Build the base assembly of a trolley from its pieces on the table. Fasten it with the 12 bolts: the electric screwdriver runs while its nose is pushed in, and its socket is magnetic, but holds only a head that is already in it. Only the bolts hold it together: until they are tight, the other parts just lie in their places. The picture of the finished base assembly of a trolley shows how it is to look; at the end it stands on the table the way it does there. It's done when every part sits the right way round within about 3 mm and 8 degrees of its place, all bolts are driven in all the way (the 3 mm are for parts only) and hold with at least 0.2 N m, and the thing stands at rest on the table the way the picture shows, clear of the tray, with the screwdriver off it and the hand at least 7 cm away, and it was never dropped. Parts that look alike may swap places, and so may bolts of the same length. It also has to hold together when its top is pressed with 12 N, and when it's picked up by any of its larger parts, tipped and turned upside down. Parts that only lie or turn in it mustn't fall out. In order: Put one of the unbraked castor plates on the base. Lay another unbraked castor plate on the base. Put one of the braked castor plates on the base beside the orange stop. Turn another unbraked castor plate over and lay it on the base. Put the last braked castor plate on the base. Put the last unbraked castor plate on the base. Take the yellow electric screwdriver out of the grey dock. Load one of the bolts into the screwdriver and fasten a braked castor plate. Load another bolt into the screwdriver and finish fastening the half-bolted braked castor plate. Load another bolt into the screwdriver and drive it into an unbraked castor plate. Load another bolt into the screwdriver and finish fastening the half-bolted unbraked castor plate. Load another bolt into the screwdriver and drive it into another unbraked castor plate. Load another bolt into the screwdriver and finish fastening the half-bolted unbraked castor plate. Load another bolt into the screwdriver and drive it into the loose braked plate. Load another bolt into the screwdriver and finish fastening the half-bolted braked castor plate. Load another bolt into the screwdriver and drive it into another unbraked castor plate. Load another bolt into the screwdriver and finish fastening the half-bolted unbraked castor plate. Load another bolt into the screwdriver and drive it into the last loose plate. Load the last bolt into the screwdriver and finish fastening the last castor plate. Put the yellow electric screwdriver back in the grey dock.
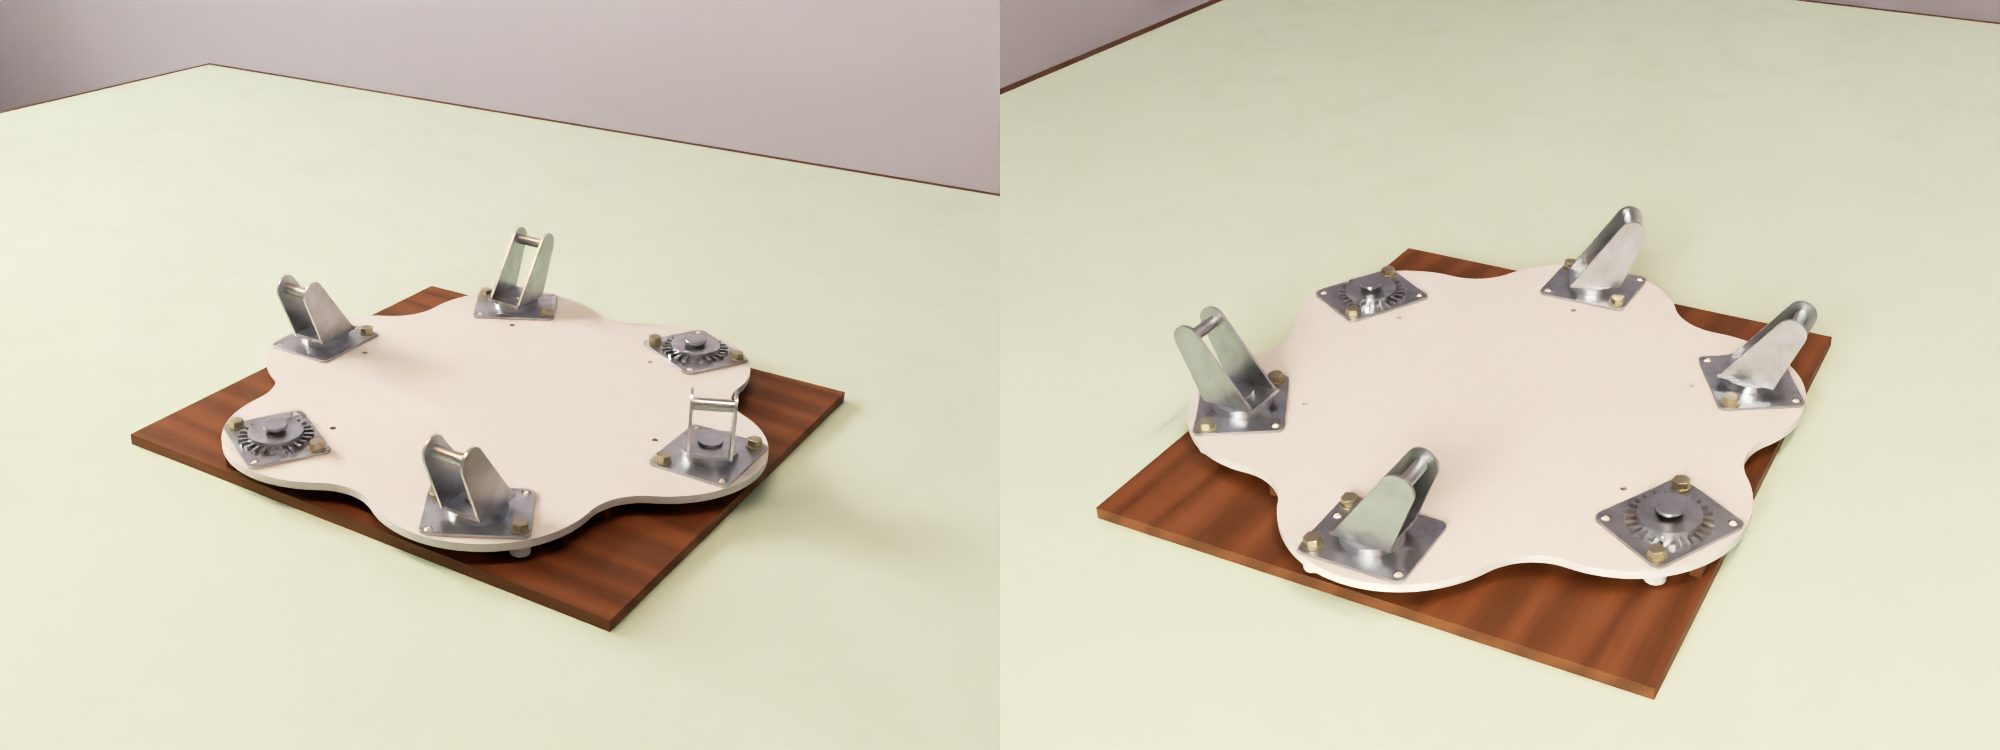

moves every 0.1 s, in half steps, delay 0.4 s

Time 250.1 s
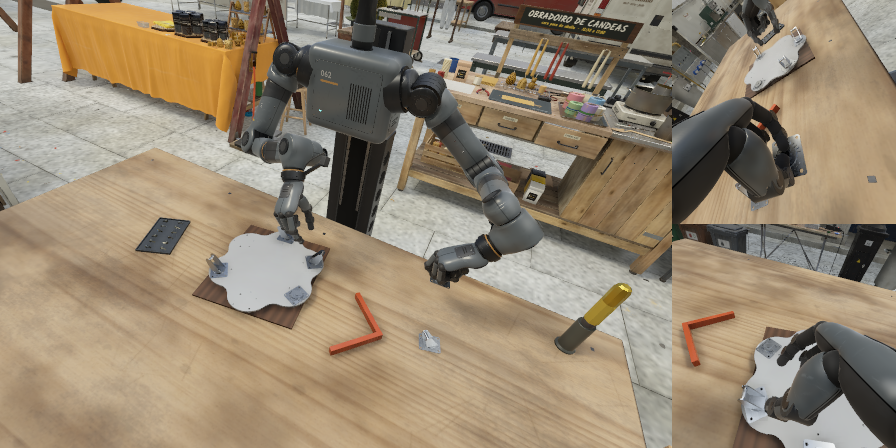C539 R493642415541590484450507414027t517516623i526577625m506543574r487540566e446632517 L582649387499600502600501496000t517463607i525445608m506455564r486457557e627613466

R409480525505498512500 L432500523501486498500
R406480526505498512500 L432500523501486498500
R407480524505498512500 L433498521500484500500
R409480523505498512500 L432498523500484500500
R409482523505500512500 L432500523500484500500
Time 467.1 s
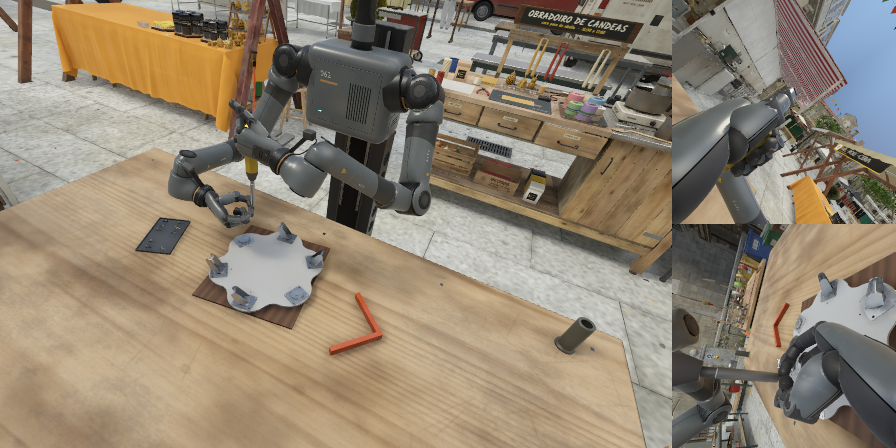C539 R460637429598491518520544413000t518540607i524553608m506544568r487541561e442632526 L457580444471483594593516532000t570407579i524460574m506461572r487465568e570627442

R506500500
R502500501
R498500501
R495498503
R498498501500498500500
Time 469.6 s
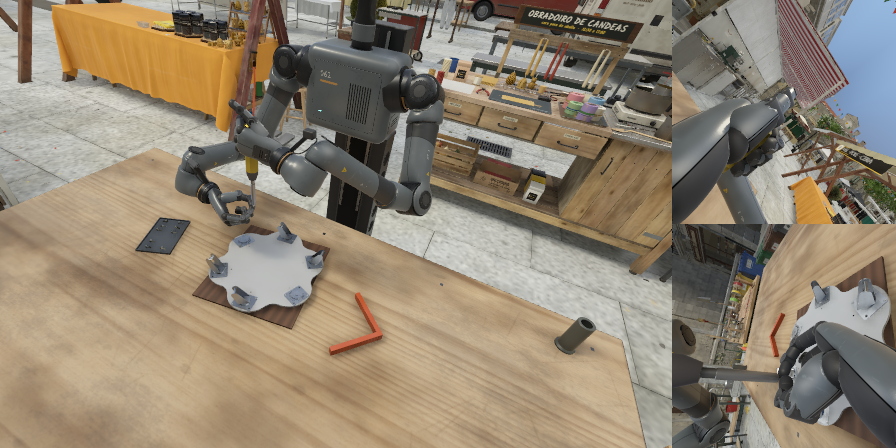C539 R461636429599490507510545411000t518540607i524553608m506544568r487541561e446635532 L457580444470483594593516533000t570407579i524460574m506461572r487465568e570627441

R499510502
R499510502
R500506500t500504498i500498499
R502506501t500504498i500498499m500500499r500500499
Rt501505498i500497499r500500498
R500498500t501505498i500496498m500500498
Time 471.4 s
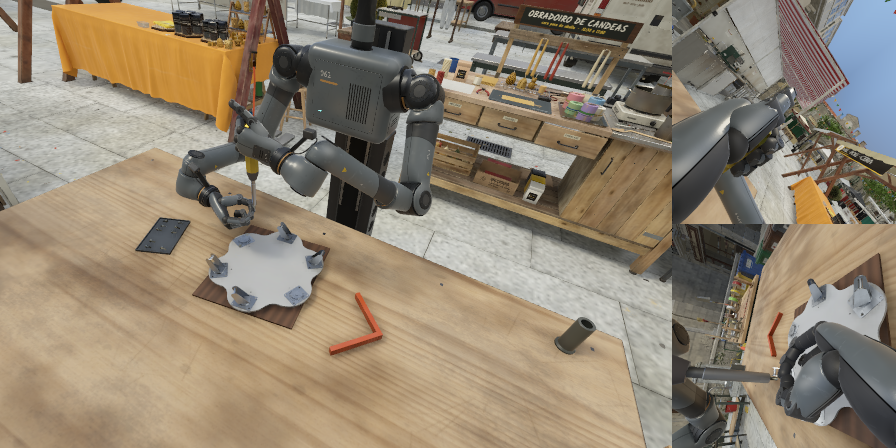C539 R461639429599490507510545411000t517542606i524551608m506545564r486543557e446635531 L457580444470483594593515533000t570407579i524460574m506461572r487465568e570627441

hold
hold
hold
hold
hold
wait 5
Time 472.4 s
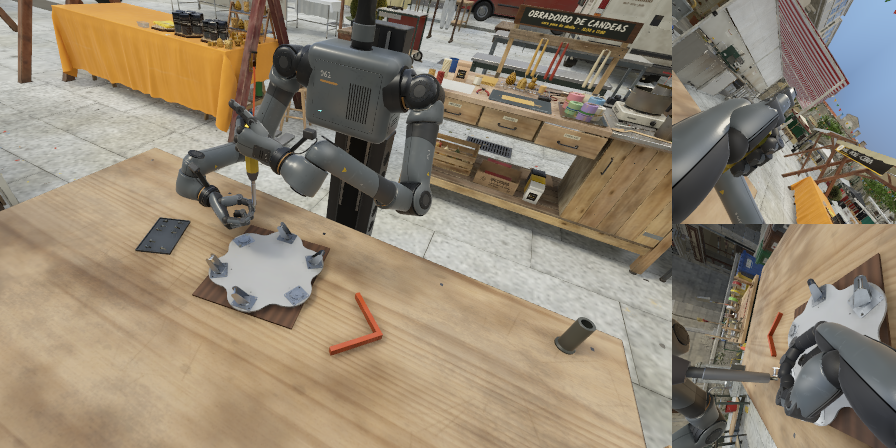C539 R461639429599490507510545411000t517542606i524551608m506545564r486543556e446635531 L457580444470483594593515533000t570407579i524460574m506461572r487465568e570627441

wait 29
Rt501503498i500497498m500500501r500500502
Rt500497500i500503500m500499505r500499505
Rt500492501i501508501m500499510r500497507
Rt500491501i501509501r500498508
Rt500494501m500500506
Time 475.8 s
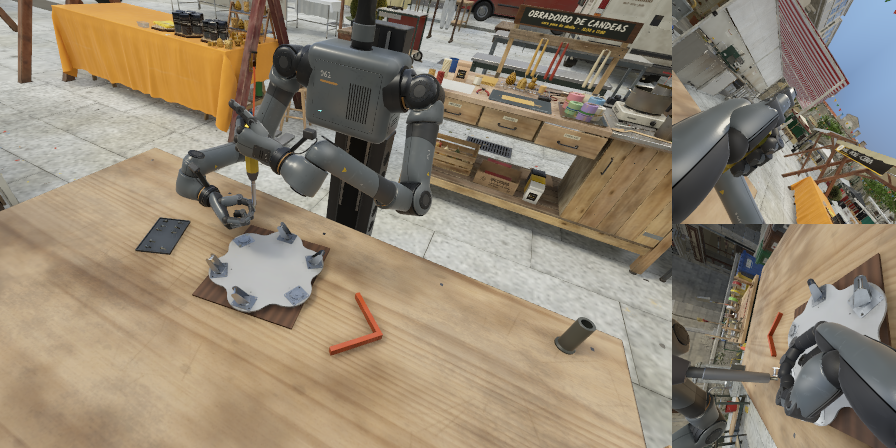C539 R461639429599490507510545411000t517542606i524551608m506545564r486543556e446635531 L457580444470483594593515533000t570407579i524460574m506461572r487465568e570627441

Rr500500503
hold
hold
hold
hold
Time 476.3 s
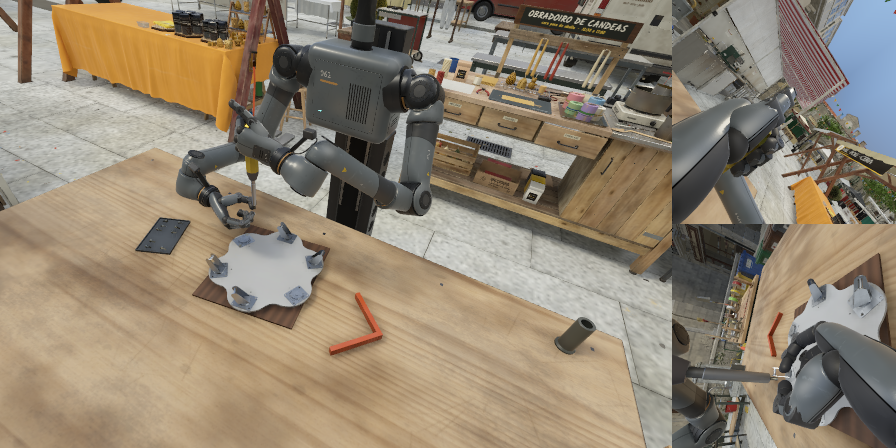C539 R461639429599490507510545411002t517533607i525560609m506544574r487540566e446635531 L457580444470483594593515533000t570407579i524460574m506461572r487465568e570627441

R487508500 L507492504
R469518499t500499500 L517484507498498499500
R446526505500506508500 L536496513498494499500
R428528511499512516500 L557518519500492500500
R416524522499522529500 L573534527500492500500
R408516533502530542500 L581544531499492502500i500500495
R409512539504532547500 L575548529498492501500
R413508538507532546500 L562550523498492499500
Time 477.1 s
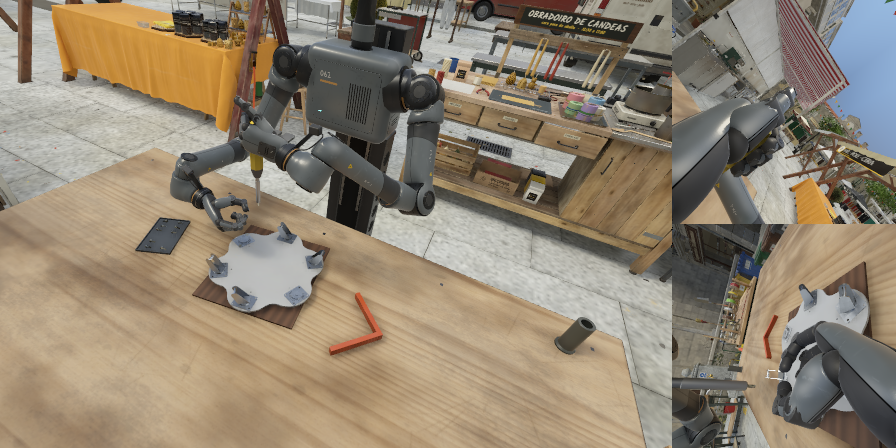C539 R452644429600495504506545411003t517532608i525560609m506544575r487540566e442633531 L462580446467483593592515536000t570407579i524460574m506461572r487465568e579629445

R417508533509534545500 L543560515
R424510529513536546500 L524568509
R432510525518534545500 L510564503499500502500
R439508523518534543500e505494533 L502554499
R446508521521534542500 L500542500
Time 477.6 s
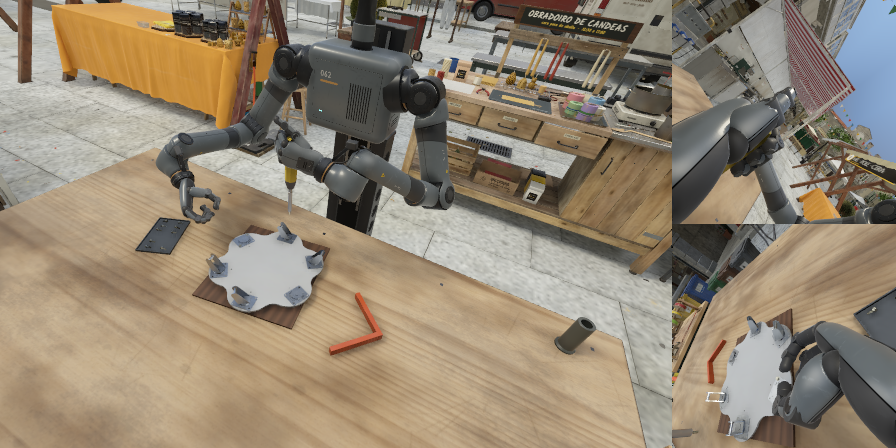C539 R427649437591534477463542417003t517532608i525560609m506544575r487540566e438630548 L481593452459483589589515544000t570407579i524460573m506461572r487465568e598633464

R451508516525534541500 L502530501
R458506514528534540500 L500518500
R462506514528534538500
R465506510533534537500
R466508508536536534500
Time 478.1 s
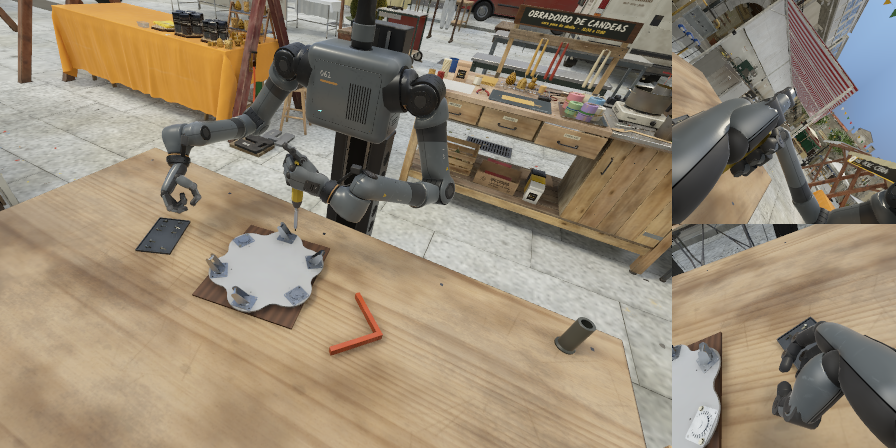C539 R408653443558572462424530443003t517532608i525560609m506544575r487540566e438628557 L483608453459482589588516544000t570407579i524460573m506461572r487465568e598634470

R464514508537536530500
R464520508537534528500
R469524505537530524500
R474528504532526518500
R484532504519516512500
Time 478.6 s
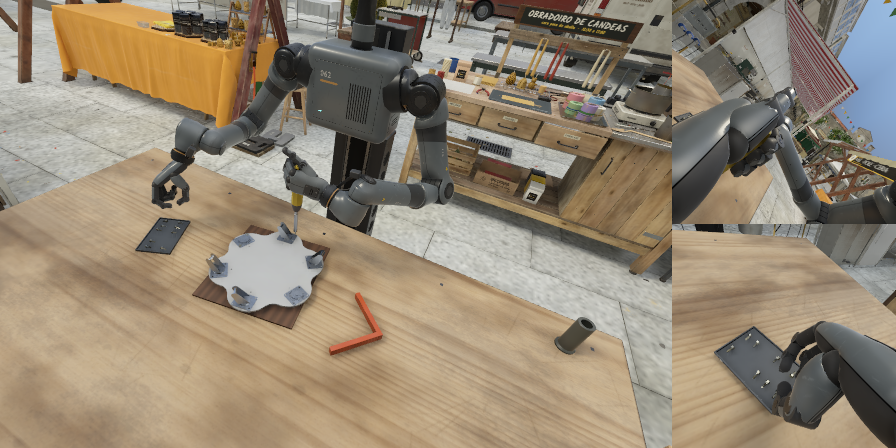C539 R397655447521594472404514474003t517532608i525560609m506544575r487540566e436628552 L483610453459482589588516544000t570407579i524460573m506461572r487465568e598634470

R493532502509506505500
R499520502504502501500 L501498502
R500508500
R500502500
hold
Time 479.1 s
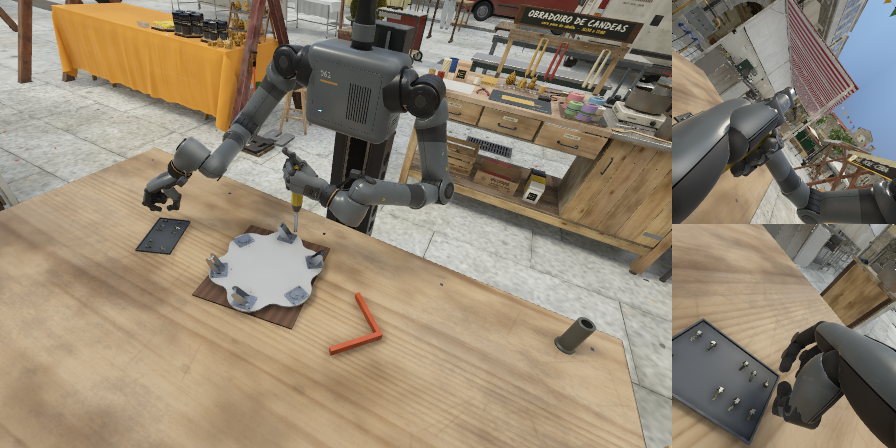C539 R388662449498600498400498501003t517532608i525560609m506544575r487540566e433628539 L483610453459482589588516544000t570407579i524460573m506461572r487465568e598634470

hold
hold
hold
hold
hold
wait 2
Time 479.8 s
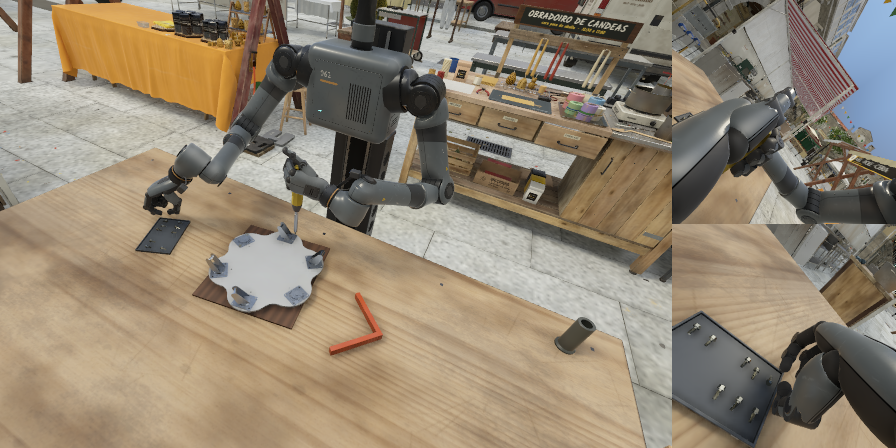C539 R387665449497600500400497502003t517532608i525560609m506544575r487540566e433628538 L483610453459482589588516544000t570407579i524460573m506461572r487465568e598634470

L500500500
L501502498
L501504498
hold
L500502500
L502504501
hold
L500502500
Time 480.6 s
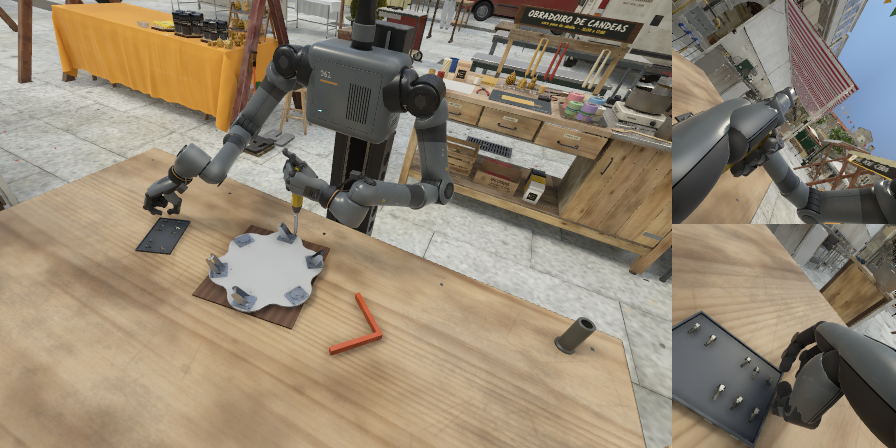C539 R387665449497600500400497502003t517532608i525560609m506544575r487540566e433628538 L483610452459482589588516544000t570407579i524460573m506461572r487465568e598634470

hold
L499502502
hold
L500502500
hold
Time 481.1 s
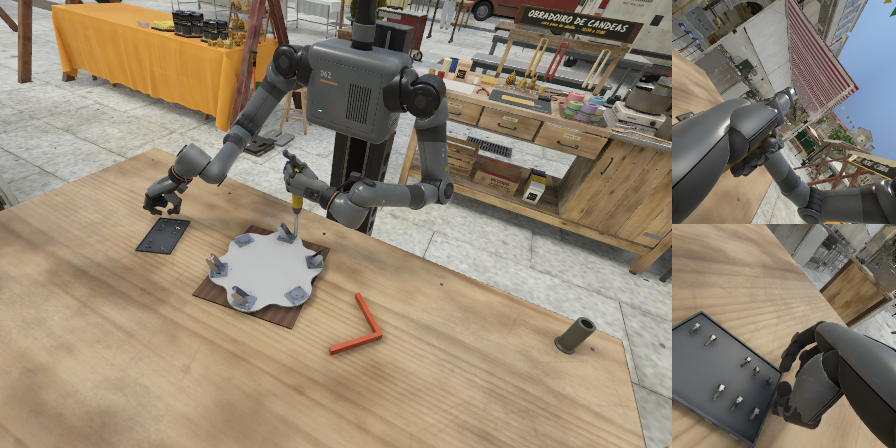C539 R387665450497600500400497502003t517532608i525560609m506544575r487540566e433628538 L483611452459482589588516544000t570407579i524460573m506461572r487465568e598635471

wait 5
L498500501
L495500503
hold
L498500501500500500500
Lr500498494
L502498501
L505498497
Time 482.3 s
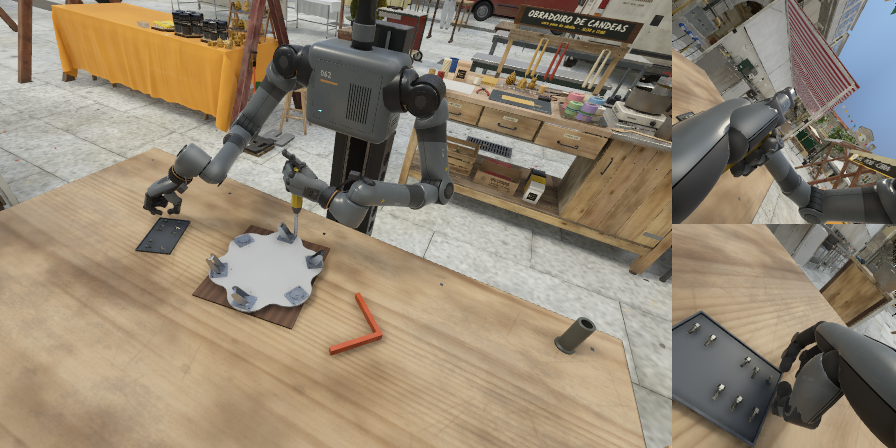C539 R387665450497600500400497502003t517532608i525560609m506544575r487540566e433628538 L483611453459483589588516544000t570407579i524460573m506461572r487465568e598634470

hold
L502500499i500500495
hold
L500500500
hold
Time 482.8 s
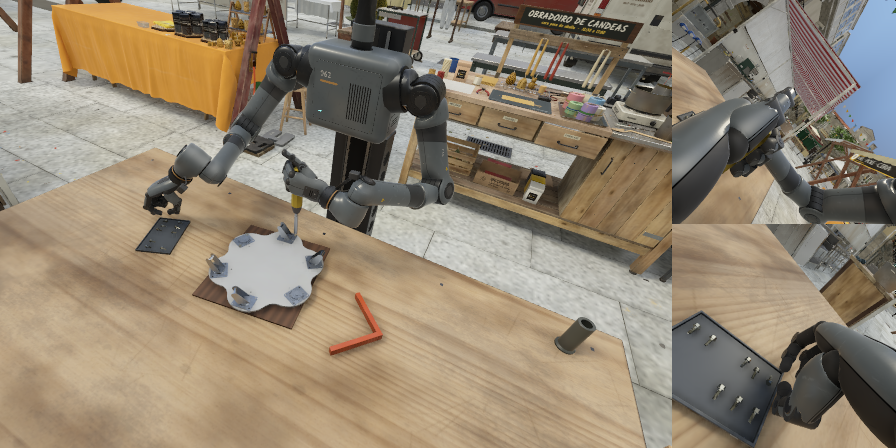C539 R387665449497600500400497502003t517532608i525560609m506544575r487540566e433628538 L483611453458483589588515544000t570407579i524460573m506461572r487465567e598634470

hold
Le493504508
hold
L501500498
L502500494
L502500492
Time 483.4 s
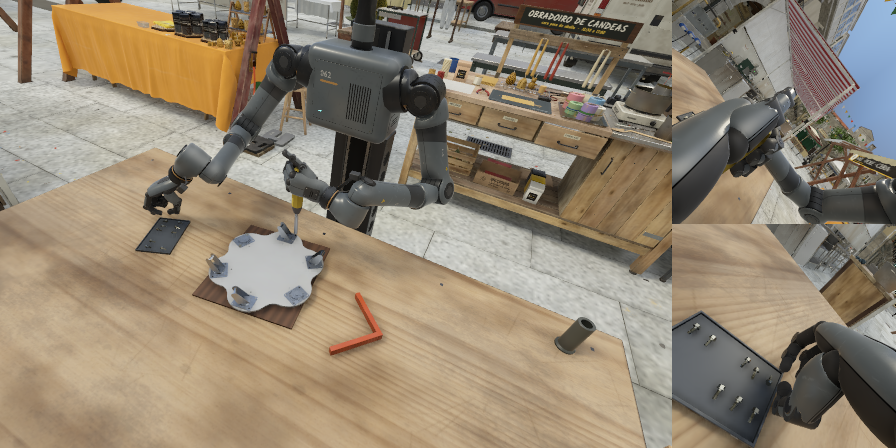C539 R387665450497600500400497502003t517532608i525560609m506544575r487540566e433628538 L483611453459483589588516544000t570407579i524460573m506461572r487465567e597635471

hold
L501498504
L500500513
L502500513
hold
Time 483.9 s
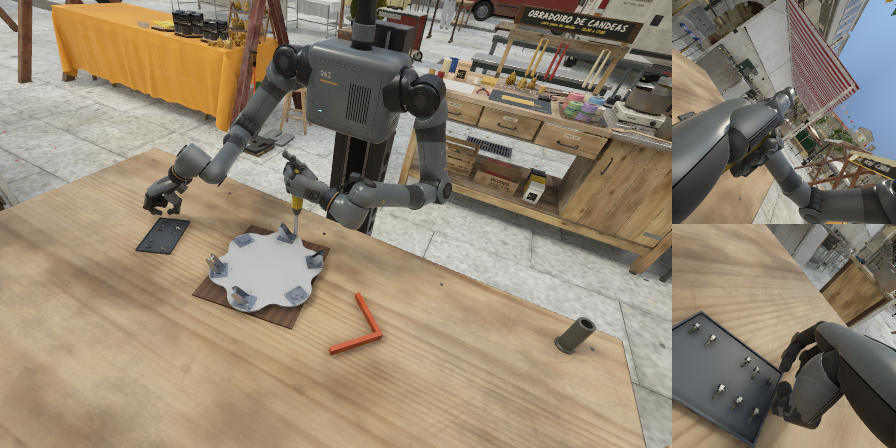C539 R387665449497600500400497502003t517532608i525560609m506544575r487540566e433628538 L483612452459482589588515544000t570407579i524460573m506461572r487465567e597635471

L498500499
L492500491
L492500491
hold
L504500501
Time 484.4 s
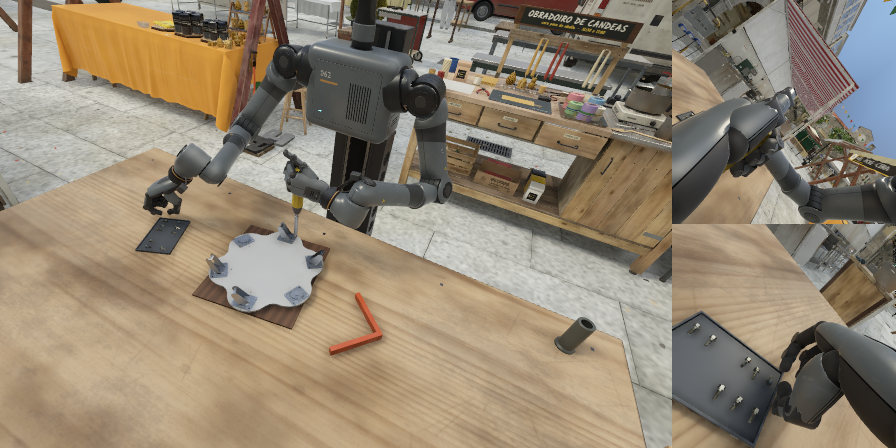C539 R387665449497600500400497502003t517532608i525560609m506544575r487540566e433628538 L483612453459483589588516544000t570407579i524460573m506461572r487465567e598635473

L511500503
L511500503
hold
L497500503
L491500503
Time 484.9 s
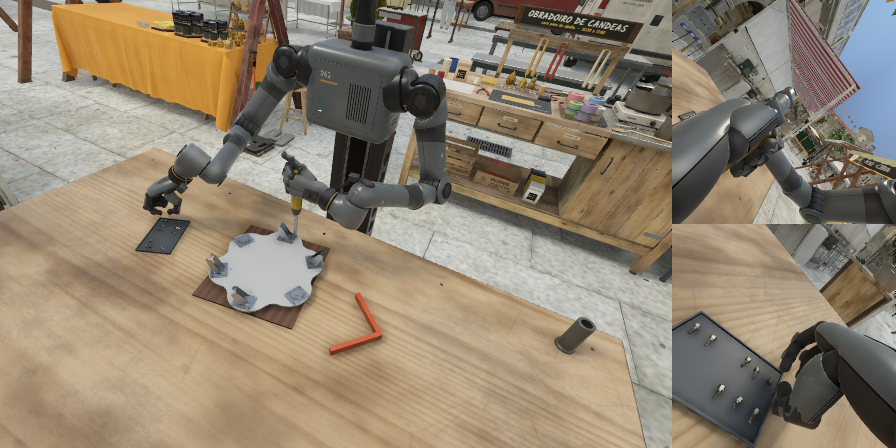C539 R387665449497600500400497502003t517532608i525560609m506544575r487540566e433628538 L483612452458482589588515544000t570407579i524460573m506461572r487465567e597635472

L491500503
L494500505
L499500502m500498494
L505500497
L505500497
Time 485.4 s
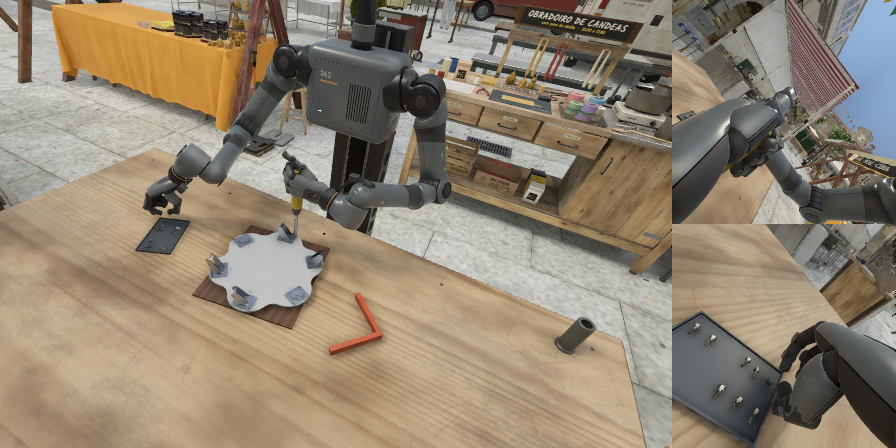C539 R387665449497600500400497502003t517532608i525560609m506544575r487540566e433628538 L483613453459483589588516544000t570407579i524460573m506461572r487465567e597635472

hold
hold
hold
hold
hold
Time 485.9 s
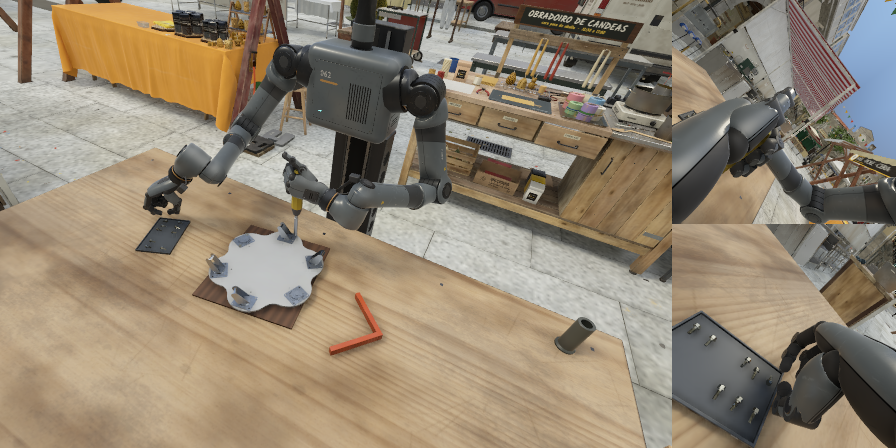C539 R387665449497600500400497502003t517532608i525560609m506544575r487540566e433628538 L483613453459483589588516544000t570407579i524460573m506462571r487465567e597635472

Le490506512
L502500501
L500504500
L500506500
hold
L501508498
hold
L501506498
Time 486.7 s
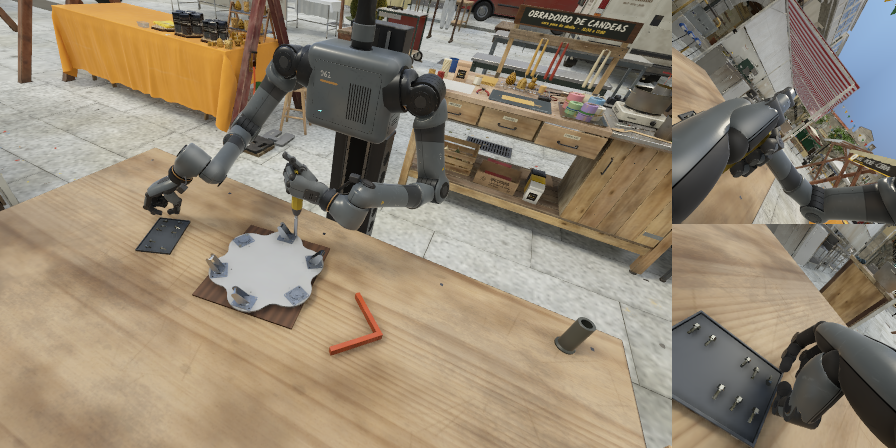C539 R387665450497600500400497502003t517532608i525560609m506544575r487540566e433628538 L483613453459483589588516544000t570407579i524460573m506462571r487465567e596636474

L501508498
hold
hold
hold
hold
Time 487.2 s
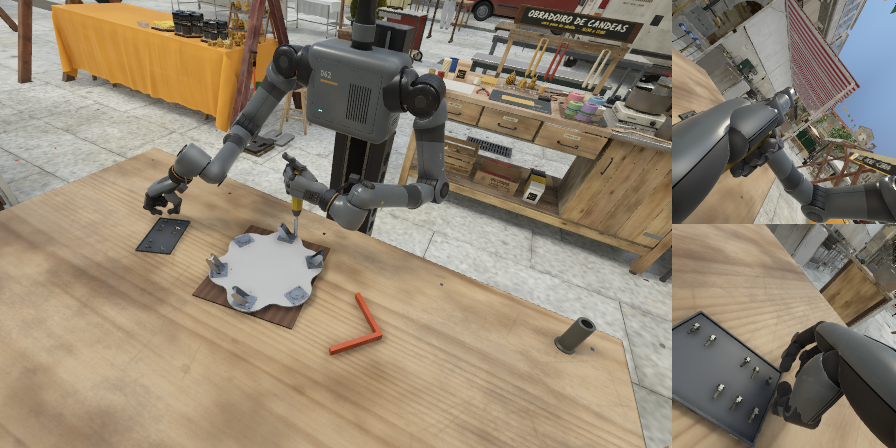C539 R387665450497600500400497502003t517532608i525560609m506544575r487540566e433628538 L483614453459483590588516544000t570407579i524460573m506462571r487465567e596636474

hold
hold
L501508498
L501510498
hold
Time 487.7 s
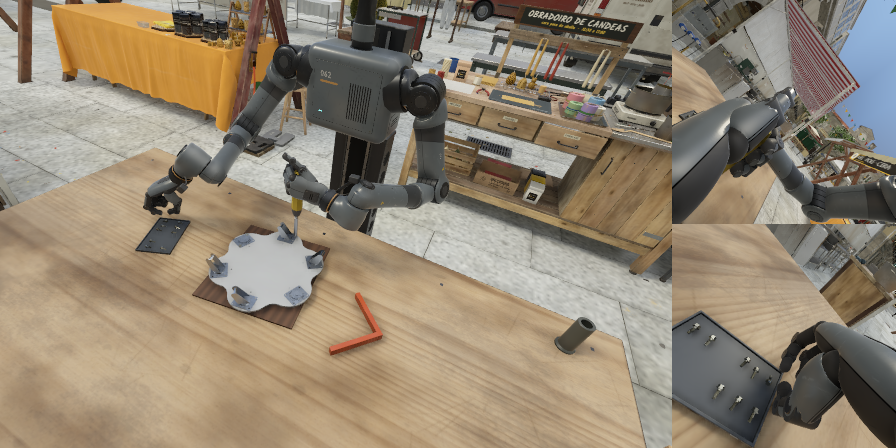C539 R387665450497600500400497502003t517532608i525560609m506544575r487540566e433628538 L483614453459484590588516544000t570407579i524460573m506462571r487465567e596636474

hold
L499508498
L499510498
hold
L501508496
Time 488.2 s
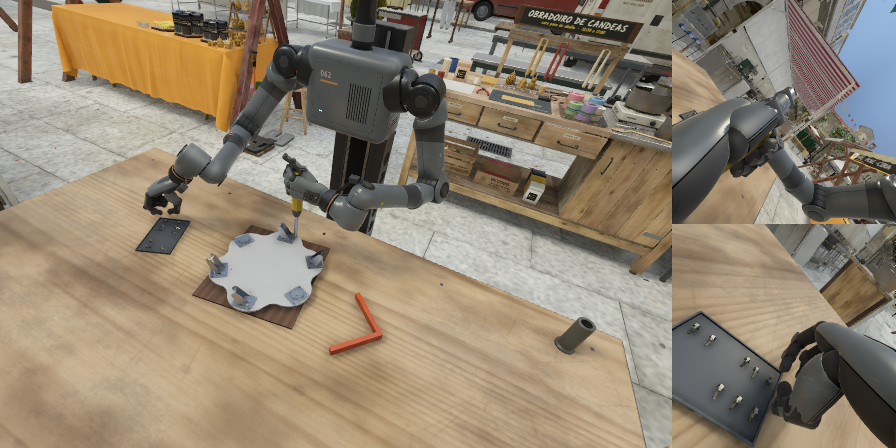C539 R387665450497600500400497502003t517532608i525560609m506544575r487540566e433628538 L483614453459484590588516544000t570407579i524460573m506462571r487465567e596636474

hold
hold
L501510498
hold
hold
